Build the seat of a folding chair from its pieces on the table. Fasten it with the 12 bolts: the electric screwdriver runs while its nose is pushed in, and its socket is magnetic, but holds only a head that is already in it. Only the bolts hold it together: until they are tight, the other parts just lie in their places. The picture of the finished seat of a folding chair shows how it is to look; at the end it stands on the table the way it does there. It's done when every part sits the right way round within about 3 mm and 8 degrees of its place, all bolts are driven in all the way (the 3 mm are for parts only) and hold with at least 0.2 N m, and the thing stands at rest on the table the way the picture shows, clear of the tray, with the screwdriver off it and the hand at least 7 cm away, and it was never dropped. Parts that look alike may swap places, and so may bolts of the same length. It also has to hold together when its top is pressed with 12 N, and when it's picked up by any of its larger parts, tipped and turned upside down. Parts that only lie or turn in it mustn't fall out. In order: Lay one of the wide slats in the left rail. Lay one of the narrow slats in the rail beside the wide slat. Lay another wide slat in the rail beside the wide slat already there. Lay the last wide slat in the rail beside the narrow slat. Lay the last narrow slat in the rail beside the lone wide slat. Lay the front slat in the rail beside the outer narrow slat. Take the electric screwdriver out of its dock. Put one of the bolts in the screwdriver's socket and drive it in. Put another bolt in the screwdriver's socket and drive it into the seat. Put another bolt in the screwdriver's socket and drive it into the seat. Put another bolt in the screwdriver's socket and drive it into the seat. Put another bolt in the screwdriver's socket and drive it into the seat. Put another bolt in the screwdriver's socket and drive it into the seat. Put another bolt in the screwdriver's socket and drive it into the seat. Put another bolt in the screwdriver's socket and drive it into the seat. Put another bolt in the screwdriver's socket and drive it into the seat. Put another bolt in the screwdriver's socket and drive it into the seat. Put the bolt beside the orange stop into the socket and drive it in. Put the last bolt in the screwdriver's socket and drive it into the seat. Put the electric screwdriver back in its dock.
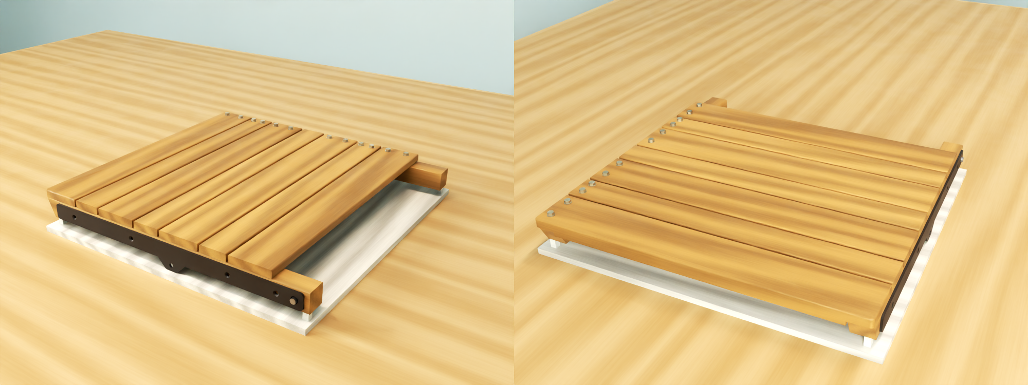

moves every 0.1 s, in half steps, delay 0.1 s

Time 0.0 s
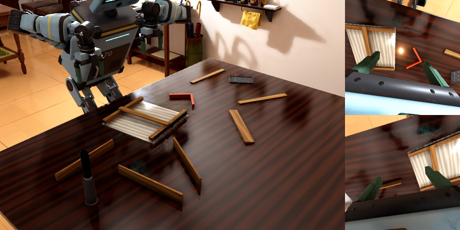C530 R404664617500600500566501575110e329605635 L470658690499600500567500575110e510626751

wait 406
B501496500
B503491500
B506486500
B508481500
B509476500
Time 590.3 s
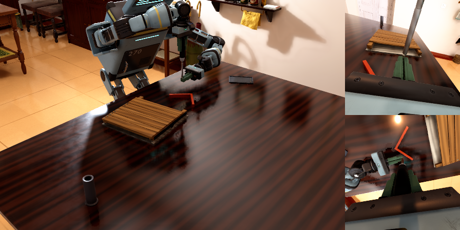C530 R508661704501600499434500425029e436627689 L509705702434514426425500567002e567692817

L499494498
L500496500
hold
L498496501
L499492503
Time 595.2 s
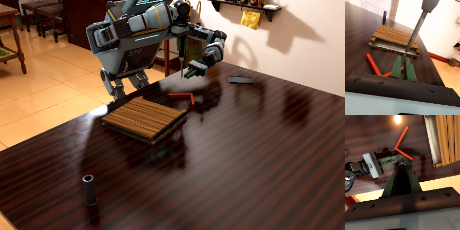C530 R506660703501600499434500425029e434627688 L517702709436521426423481561009e571682824

R450496475 L559506528556484528500
R442498469 L561508527559480528500
R439500465 L560510526559478528500
R433502463 L560510526555478526500
R426502460 L558508527554476524500e504444509
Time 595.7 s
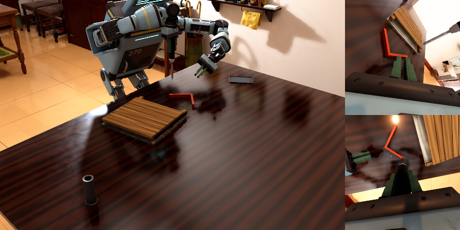C530 R491660694501600499434500425029e419628679 L533704717441542432427437525009e574666829

R424502461 L559508528553472523500
R428502463e429508479 L561506532553468523500
R431502464 L564506532554464524500
R430502462 L565508530553462523500
R428508459 L562510529552460521500
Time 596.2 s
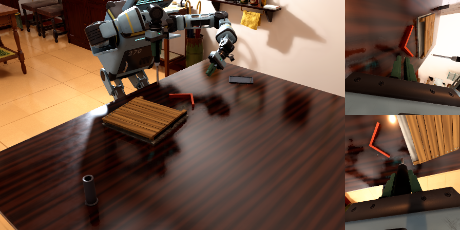C530 R473661685501600499434500425029e403631674 L548706724448560439442423474009e574655832

R428512459 L560506530551458519500
R428514463 L561510532550456518500
R429512465 L561514532549454516500
R431512464e430516503 L560514530545454514500e498488497
R431512464 L559508528541454512500e499500498
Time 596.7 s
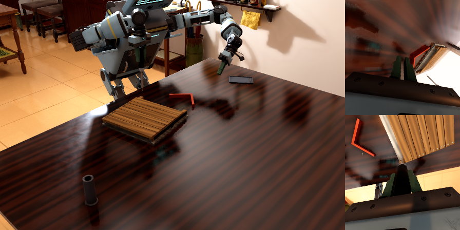C530 R452665673501600499434500425029e380638672 L566709734459578453481442421009e573646832

R437516465e438520507 L557510529541452512500e501502497
R443522471 L558510531542448509500
R460522478 L563508528540444507500e499496491
R475530488e474518505 L566516531540444507500
R490520492 L563510528534444504500e501504487
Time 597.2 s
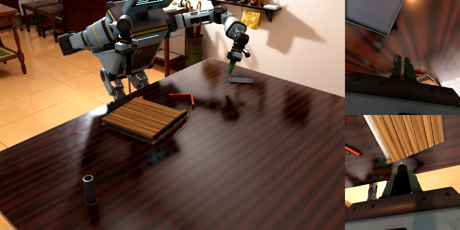C530 R438672666500600499433500425029e367644673 L583712742471590468529477407009e573646830

R498512497 L558508527532446501500
R500510500 L557518532532444501500e501504487
L562510529529440498500e502504484
L564514532530438495500
L564514532529438493500
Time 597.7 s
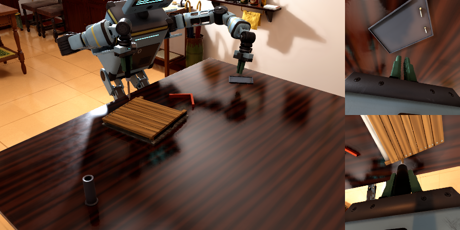C530 R438674666501600499434500425029e366644674 L598715749484597482571498429009e573646828

L563510531525438491500e500506481
L561514532522438490500
L555520529518446491500
L544524519513458491500
L529530512510472493500
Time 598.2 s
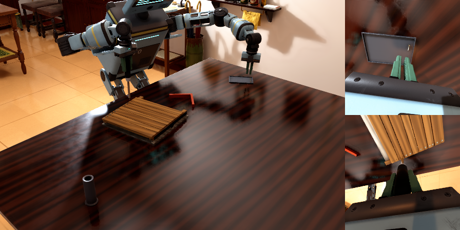C530 R438674666501600499434500425029e366644674 L614719757497600497597502476009e573647822

L513532506505486497500
L504526502
L501518502
L501508502
hold
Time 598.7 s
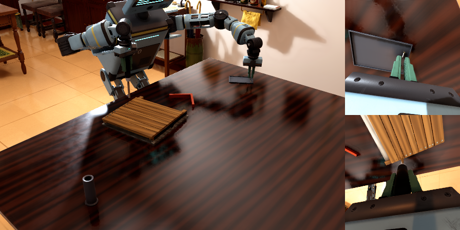C530 R438674666501600499434500425029e366644674 L617726758499600501599501486009e573651818

L498500501
hold
L500500500
hold
hold
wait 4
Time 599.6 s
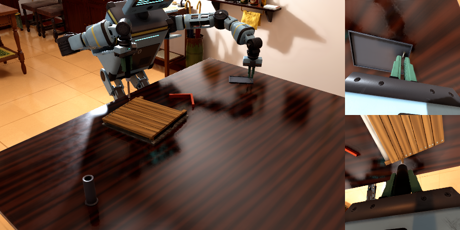C530 R438674666501600499434500425029e366644674 L617726758499600501599501486009e573651819

hold
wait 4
R500502500
R502508499
R502512496
R502512496
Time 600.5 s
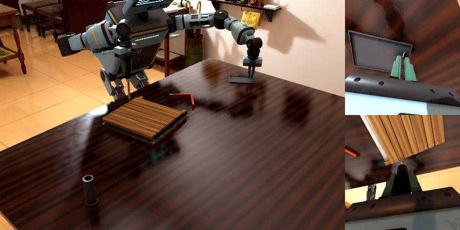C530 R438675665501600499434500425029e366645673 L617726758499600501599501486009e573651819

R502510499
R500508500
hold
R500500500
hold
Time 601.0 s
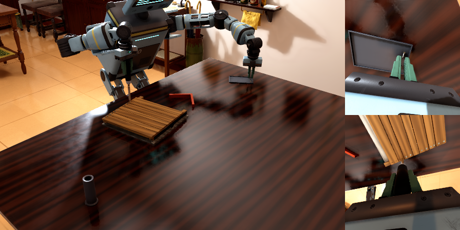C530 R439678665501600499434500425029e366646673 L617726758499600501599501486009e573651819

R500500500
R500502500
R500502500
R500502500
hold
R500500500
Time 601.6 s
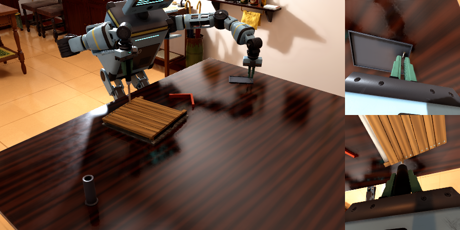C530 R439679665501600499434500425029e366646673 L617726758499600501599501486009e573651819

R500502500
hold
hold
R500502500
hold
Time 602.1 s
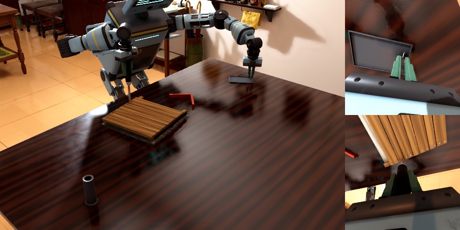C530 R439679665501600499434500425029e366647673 L617726758499600501599501486009e573651819

R500502500
hold
hold
R500504500
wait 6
R500506500
R500508500
R500508500
R500508500
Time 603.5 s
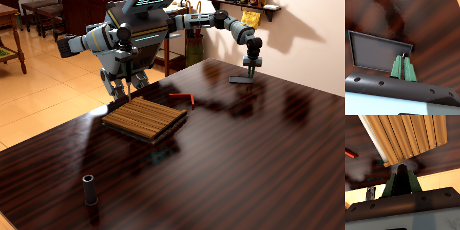C530 R439680665501600499434500425029e365647673 L617726759499600501599501486009e573651819

hold
hold
hold
hold
Re504522495
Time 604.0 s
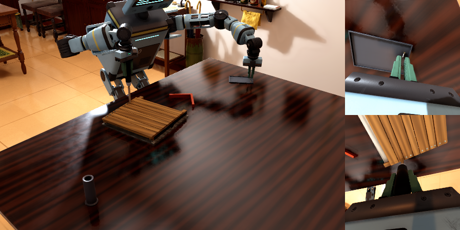C530 R439680665501600499433500425029e365647673 L617726759499600501599501486009e573651819

R500508500
R500510500
hold
hold
R501510497
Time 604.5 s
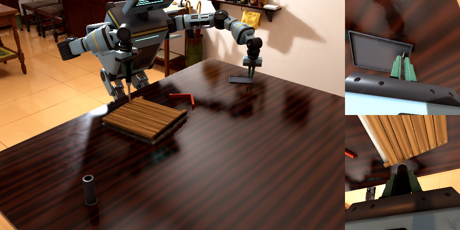C530 R439680665501600499433499425029e366650673 L617726759499600501599501486009e573651819

hold
R500510500
R500510500
hold
hold
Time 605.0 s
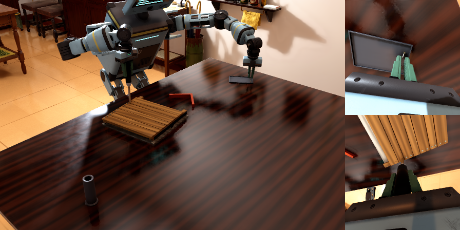C530 R439681665501600499433499425029e366650673 L617726759499600501599501486009e573651819

R500510500
hold
R500510500
hold
hold
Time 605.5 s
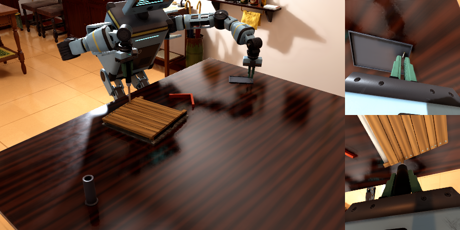C530 R439681665501600499433499425029e366650673 L617726759499600501599501486009e573651819

R499510498
hold
R500510500 L500502500
L500504500500498500500
L501508502
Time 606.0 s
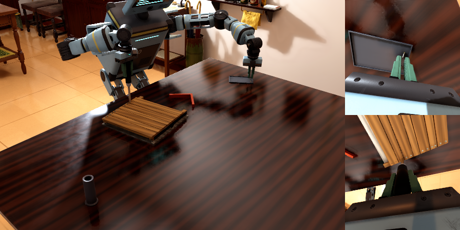C530 R439681665501600499433500425029e366650673 L617726759499600501599501486009e573651819

L499510503
R502510499 L499510503
L500510500
R500510500 L500508500
L499508498
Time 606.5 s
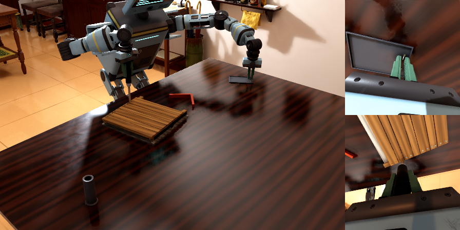C530 R439681665500600499433499425029e366650673 L617728759499600500599501487009e573652819

R499510498 L500506500
L502506499
L502504499
R500510500 L499504498
L499506498
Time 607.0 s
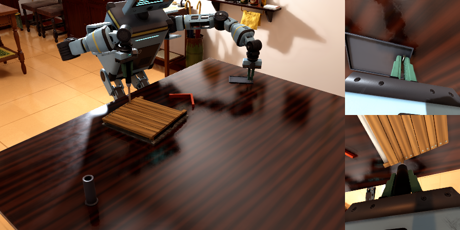C530 R439681665501600499433500425029e366650673 L617730759499600501599501487009e573653819

R502512499
hold
hold
hold
Le503532512
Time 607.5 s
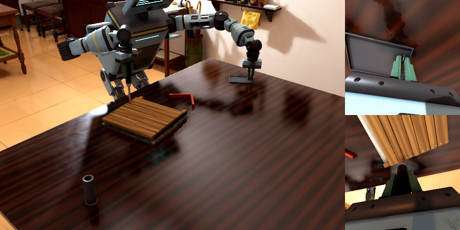C530 R439681665501600499433499425029e366650673 L617730759499600501599501487009e573653819

L499506498500500500497
R500510500
L500506500500500500497
hold
R502510499
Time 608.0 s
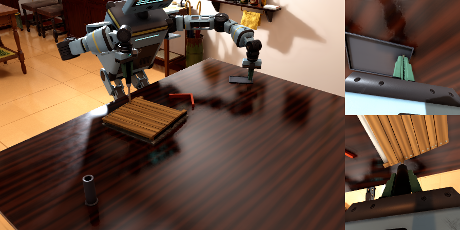C530 R439682665501600499433500425029e366650673 L617730759500600500599500487001e574656820

hold
hold
R500510500
hold
hold
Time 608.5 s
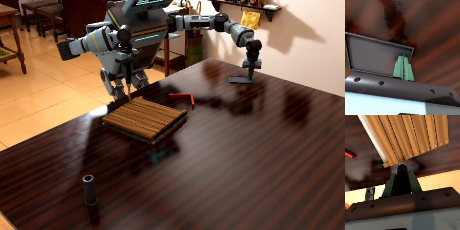C530 R439682665501600499434500425029e366650673 L617730759500600500599500487001e574656820

L500506500501500502504
hold
L500506500500500500500
hold
hold
